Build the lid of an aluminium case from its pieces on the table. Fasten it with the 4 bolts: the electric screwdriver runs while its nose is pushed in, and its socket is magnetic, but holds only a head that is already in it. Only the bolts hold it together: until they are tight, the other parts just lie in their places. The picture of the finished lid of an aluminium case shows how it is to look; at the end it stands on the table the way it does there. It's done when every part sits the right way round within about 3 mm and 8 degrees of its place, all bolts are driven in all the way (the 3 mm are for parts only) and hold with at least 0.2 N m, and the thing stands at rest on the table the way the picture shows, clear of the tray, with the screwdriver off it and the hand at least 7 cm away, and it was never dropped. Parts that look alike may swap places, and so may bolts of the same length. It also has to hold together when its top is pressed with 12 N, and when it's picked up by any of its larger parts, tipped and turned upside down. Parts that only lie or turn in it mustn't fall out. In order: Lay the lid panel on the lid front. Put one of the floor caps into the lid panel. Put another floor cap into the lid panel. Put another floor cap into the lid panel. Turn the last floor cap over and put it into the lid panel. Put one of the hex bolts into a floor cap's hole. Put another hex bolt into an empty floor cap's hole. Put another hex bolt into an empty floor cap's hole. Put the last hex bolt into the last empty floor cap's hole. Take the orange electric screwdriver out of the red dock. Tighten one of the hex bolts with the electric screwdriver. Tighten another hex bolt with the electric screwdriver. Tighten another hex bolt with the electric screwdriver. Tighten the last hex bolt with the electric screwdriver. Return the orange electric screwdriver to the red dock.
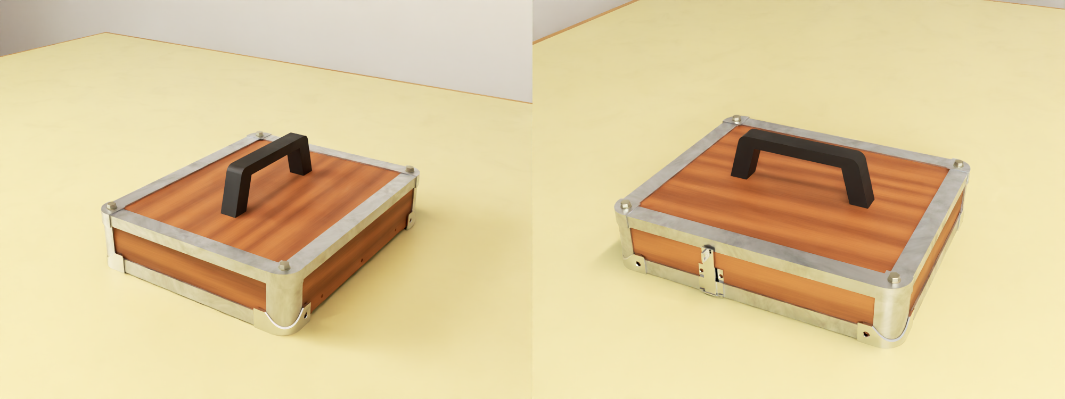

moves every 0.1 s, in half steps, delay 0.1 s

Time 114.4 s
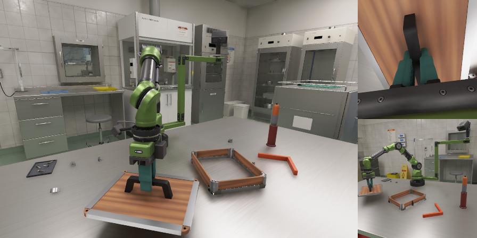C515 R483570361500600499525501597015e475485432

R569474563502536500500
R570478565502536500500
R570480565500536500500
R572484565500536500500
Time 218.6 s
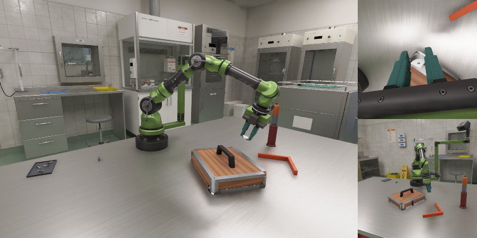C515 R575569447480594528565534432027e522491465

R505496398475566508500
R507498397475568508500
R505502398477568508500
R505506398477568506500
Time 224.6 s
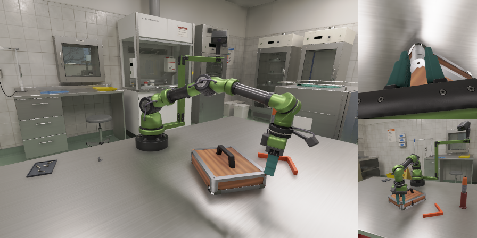C515 R576580394492600504445499417027e527512448

R498506502
R496504503
hold
hold
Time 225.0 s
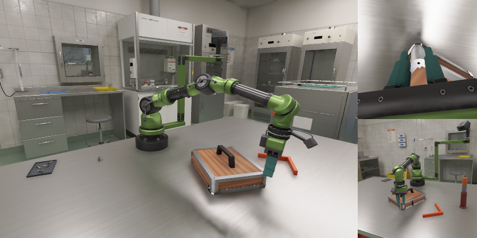C515 R575581395492600504445499417027e527512448

R498500500500500500510
hold
hold
hold
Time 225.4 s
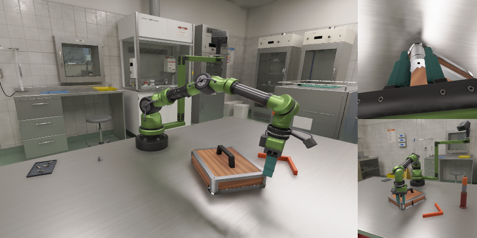C515 R575581395492600504445499417030e527511448

hold
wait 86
R500496500
R500488500
R494478499500502500500
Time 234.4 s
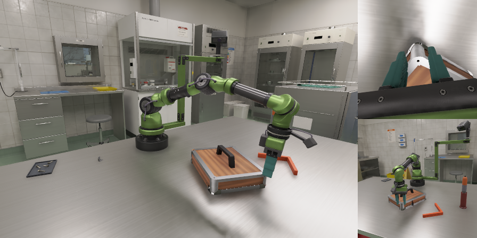C515 R575580395492600504445499417037e527511448

R477468498500508498500
R455464495499518496500
R428468494499528496500
R408474493499536496500
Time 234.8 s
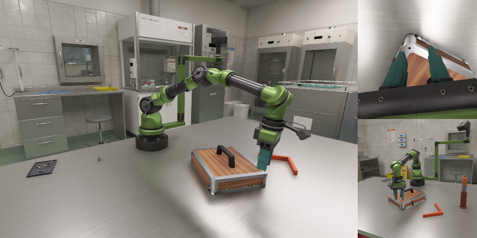C515 R565573394495600504434500424037e523499452

R400480494499540496500
R396484497501542496500
R396488499501542496500
R395492501501540496500
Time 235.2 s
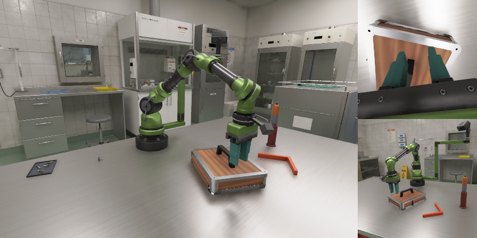C515 R543569393501600505414503449037e513485457

R395494503503540495500
R396494507503540495500
R397496513503540495500
R397498517506540497500
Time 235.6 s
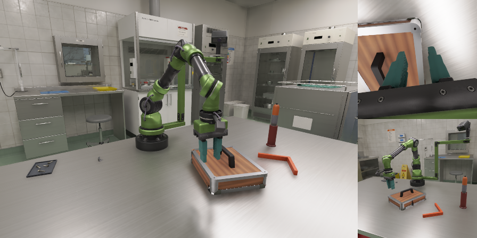C515 R520568395507600506403508477037e503477460

R398500519506540497500
R398500521506540497500
R398502523506540497500
R399504525508540497500
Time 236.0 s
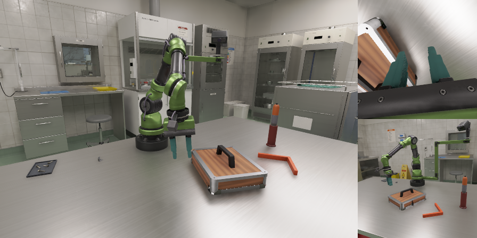C515 R498568399512599507401511508037e494471462

R399504529508540497500
R402504533508538497500
R402506534508536497500
R403508536508536497500
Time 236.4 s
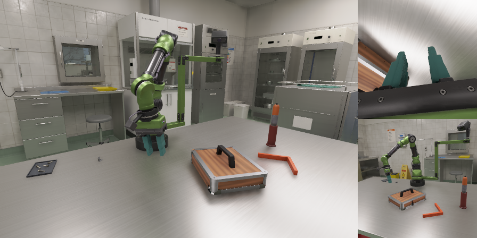C515 R476569406517598508408513537037e486468462

R403510538510538496500
R403510540510538496500
R404512544510536498500
R406512546510534498500
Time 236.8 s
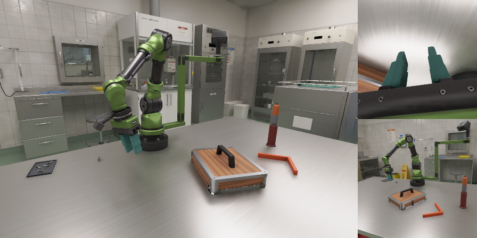C515 R457571414522597509421513560037e481468460

R407512548512534498500
R409514550512534498500
R411516551510534498500
R414520553510534498500
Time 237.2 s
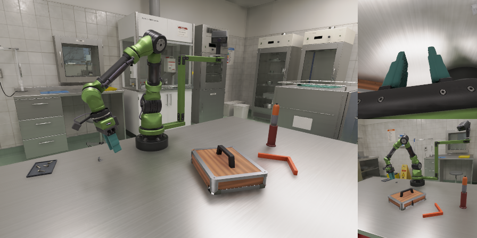C515 R435574426528596510442508581037e473472449

R416524555512532498500e445528448
R422528554512530500500
R433534548510526500500
R449536537508518499500
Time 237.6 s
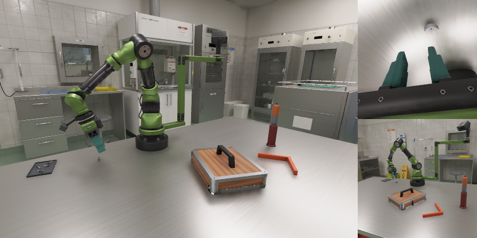C515 R418581437532594511462502593037e461479437

R473532523504510499500
R489522510502506502500
hold
R500502500
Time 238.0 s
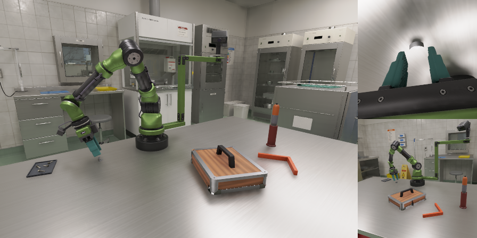C515 R414586441533594512468500595037e456483433

hold
hold
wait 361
R500504500
R502510500500498500500
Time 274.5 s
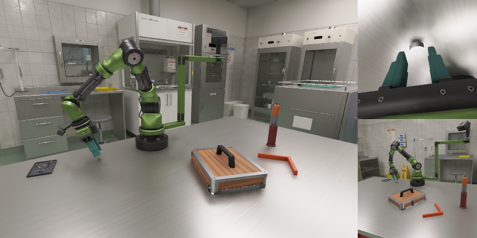C515 R414586440532594511468500595037e456483433

R502516500
R502520502498498500500
R502522502
R504518501
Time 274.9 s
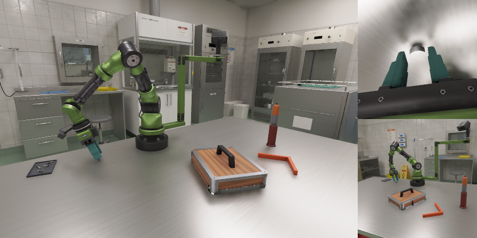C515 R415590441532594511466500594037e455485431

R502514502
R502510500
R502506500500500500497
hold
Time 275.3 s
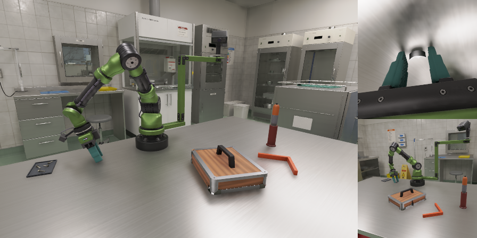C515 R415592441532594511466500594037e455487430

hold
hold
R500500500500500500497
hold
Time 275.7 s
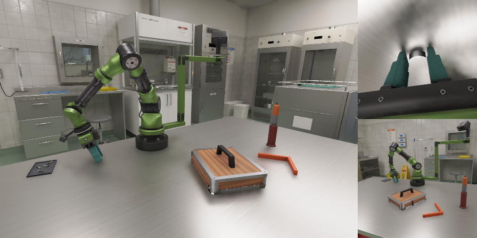C515 R415592441532594511466500594031e455487430

R500500500500500500497
hold
R500500500500500500497
hold
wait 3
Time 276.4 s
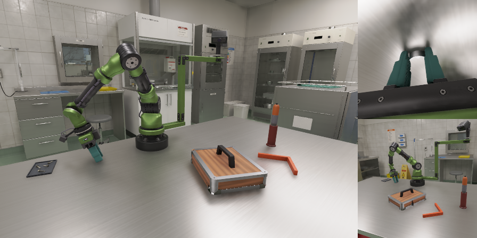C515 R415592441532594511466500594027e455487430

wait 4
Re527536465
hold
hold
hold
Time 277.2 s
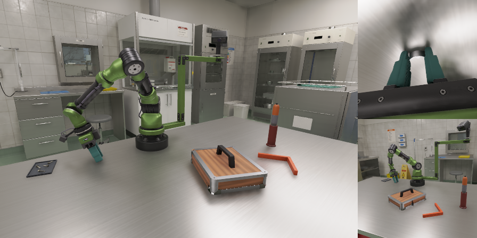C515 R415592441532594511466500594027e458491426

R500494500
R500484500
R509470492495490497500
R521456482488478490500
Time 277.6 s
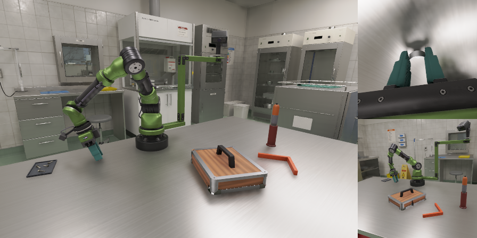C515 R416589440533594511464502593027e459488428

R540454471479460481500
R558460460467442473500
R569470454459434470500
R571476454455434471500
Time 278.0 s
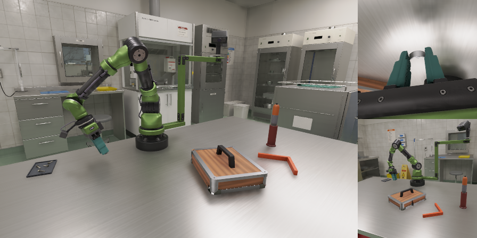C515 R427580432545589505434530569027e459478439

R574480457451436474500
R572486460447436474500
R573490462443438475500
R575494463441442475500
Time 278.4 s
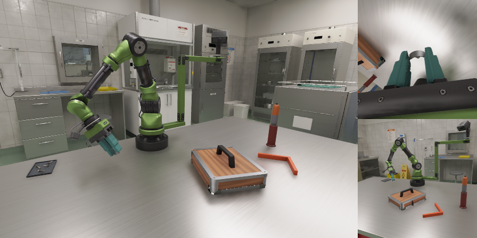C515 R444577423561579498422561513027e457474445

R575498463438444478500
R575500465434446481500
R576504469432448483500
R575508473430452483500
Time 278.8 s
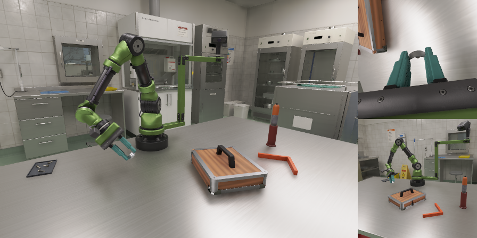C515 R458577416573568491436564459027e454474445

R575512475428454484500
R577516477426458484500e492526465
R576526479427462486500
R572534482427466488500e495546446
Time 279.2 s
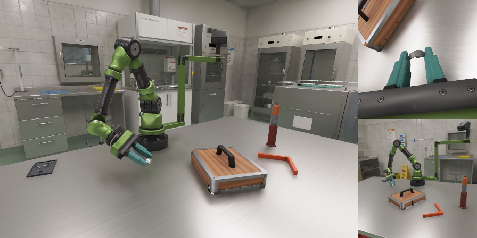C515 R477581410586550485468529410027e451480438

R555538487442476491500
R536540494463486496500
R518534497482494499500
R506524499494498499510
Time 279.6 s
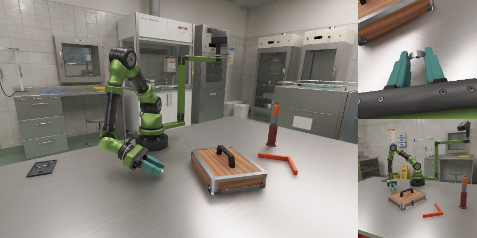C515 R486589408590541482480500402027e449489429

R500512500
hold
hold
hold
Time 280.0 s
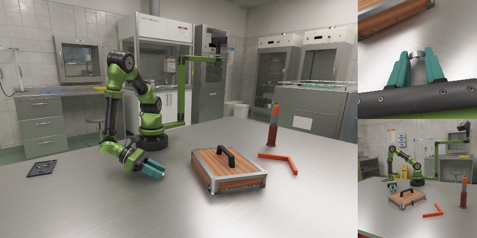C515 R486591408590540482481500402037e448491428

hold
hold
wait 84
R500498500500500502500
R500492500
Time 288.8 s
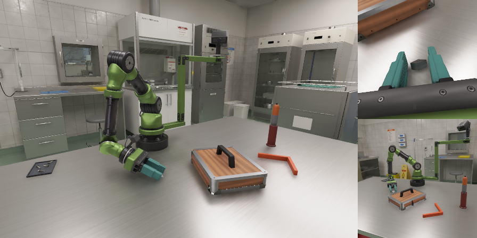C515 R486591408590541482481500402037e448491428

R500488500501500508500
R500490500503500520500
R498496500505500532500
R496498503505498544500
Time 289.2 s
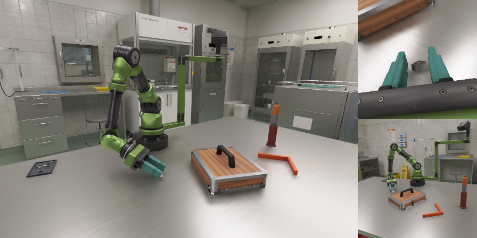C515 R486589408585550483481500402037e453486431

R496496503507498552500
R498496500509500555500
R496498501509500555500
R496500501509498555500
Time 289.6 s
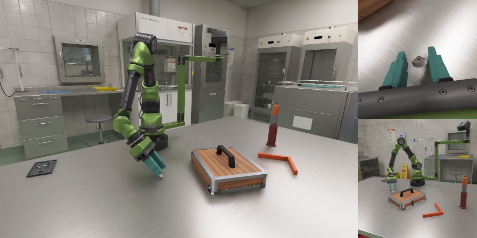C515 R485588409559579488482498402037e467474445

R496500499509498555500
R496498499509500553500
R496498499506500550500
R496500499506500548500
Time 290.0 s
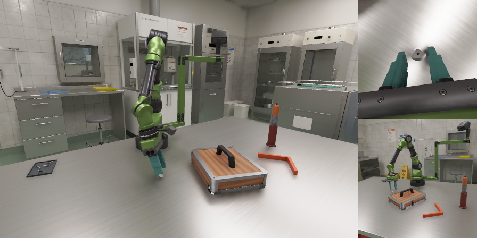C515 R484587409519598494485497401037e481469458

R496502501508500549500
R496502503511500551500
R496500501509500555500
R494500501510500557500e612556516
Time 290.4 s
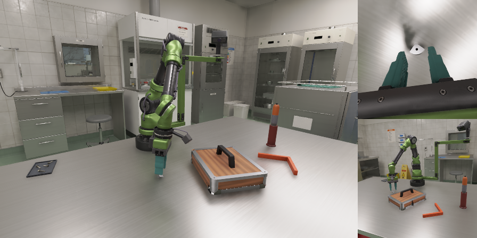C515 R483588409486599500486498401037e494472461

R496502501509500553500
R496502501508500545500
R496502501506498537500
R498502500506498525500
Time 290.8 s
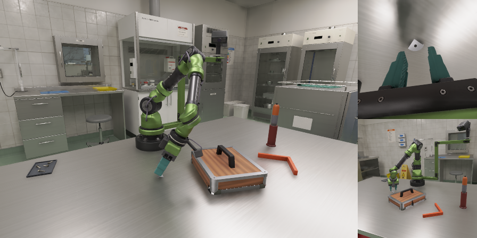C515 R482588409450587506487499401037e515485463

R500502500504500513500
hold
hold
R500502500500500500500
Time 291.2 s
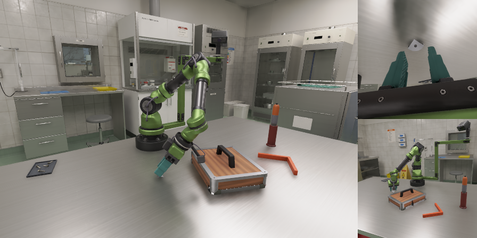C515 R482588409442581508487500401037e521490463

hold
R500500500
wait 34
R498504500
R496510501498500500500
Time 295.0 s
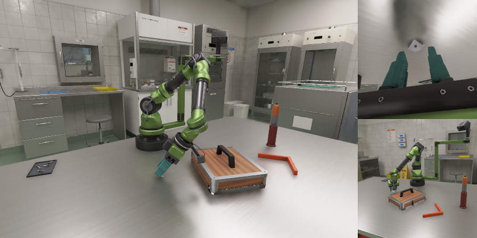C515 R482588409442581508487500401037e521491463

R494512501
R496512501
R496510501
R498508502
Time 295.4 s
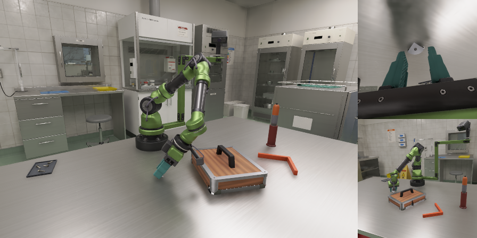C515 R481590409442581507487499401037e522492463

R500504500500498500497
R500502500
hold
hold
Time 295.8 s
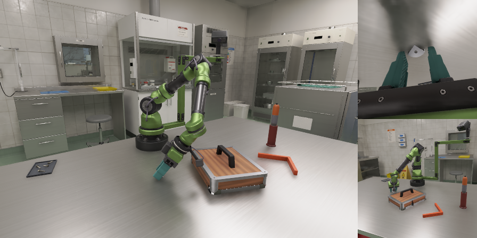C515 R481591409442581506488499401034e522492462

R500500500500500500497
hold
R500500500500500500497
hold
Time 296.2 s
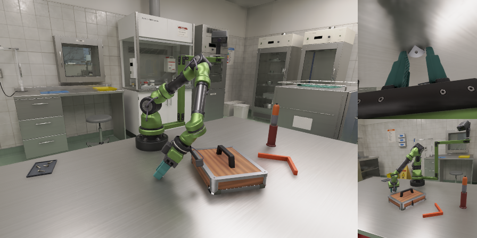C515 R481591409442581506488499401031e522492462

R500500500500502500497
hold
hold
hold
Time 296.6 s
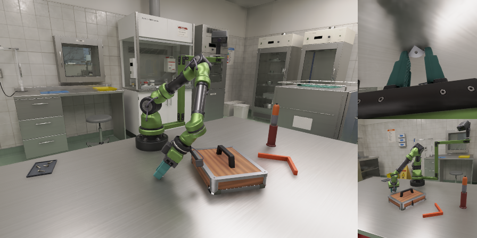C515 R481591409442581507487499401027e522492462

hold
hold
hold
hold
hold
Re512510510
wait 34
R500496500
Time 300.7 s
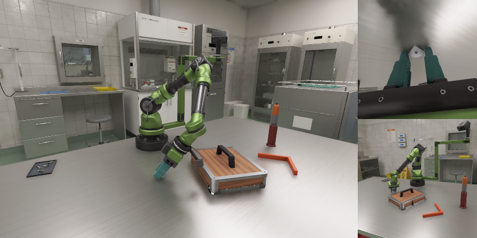C515 R481591409442581507487499401027e524494463

R500486500
R503474504500500498500
R508456511497502494500
R518442523492506487500
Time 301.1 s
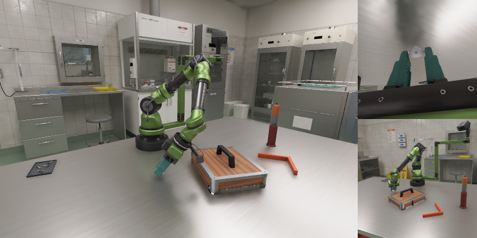C515 R481585410444583506487498401027e521489467

R535438543488512478500
R546444557487518470500
R554456566486522466500e397422566
R554470566486522464500e371426544
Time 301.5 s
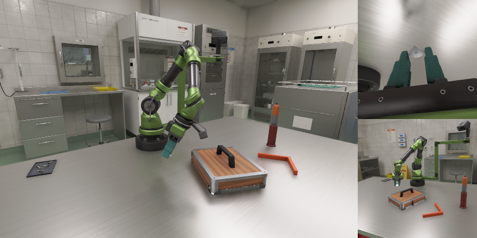C515 R491573422464593503474493404027e504473481

R549482561489520467500e361440517
R548492559491520469500
R555500564492524465500
R559508563494524463500
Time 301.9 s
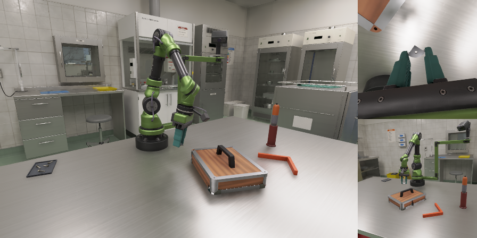C515 R502571435489599499457494410027e473462481

R555520552494522466500
R544528535496516474500
R527528516498508486500
R511522504
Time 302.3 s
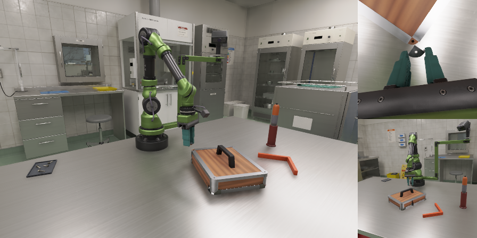C515 R512577444507600495447500415027e468462481

R504510499
hold
R500500498
hold
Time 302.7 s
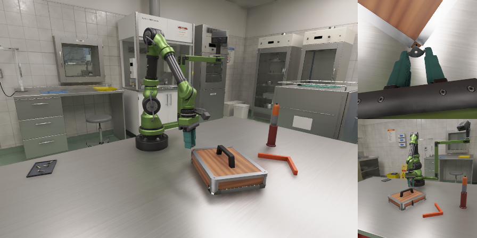C515 R513578443507600495447500415027e471462481

hold
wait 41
R502504500
R502510500
R502510500
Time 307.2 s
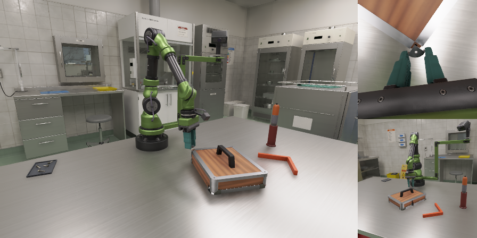C515 R513579443507600495447500416027e473462482

R502508500
R502506498
R504504497
hold
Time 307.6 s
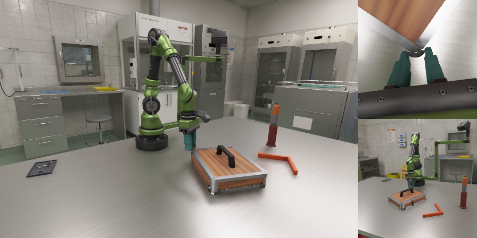C515 R513580443507600495447500416027e476463482

R502502500
hold
R502500500500502500510
hold
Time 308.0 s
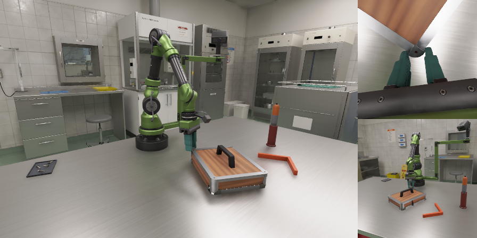C515 R514581443507600495446500416027e477463482

hold
hold
hold
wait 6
Re490500489
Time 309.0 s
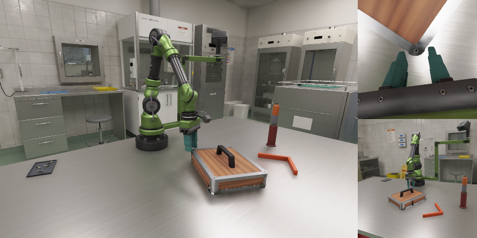C515 R514581443507600495446500416037e477463482

hold
R500500498
hold
hold
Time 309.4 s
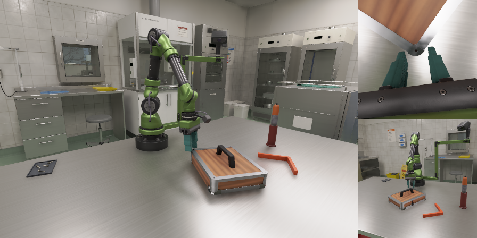C515 R514581443507600495446500416037e476463481

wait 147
R500498500
R500492500500500500475
R496482499500496500500
R491472495500492502500
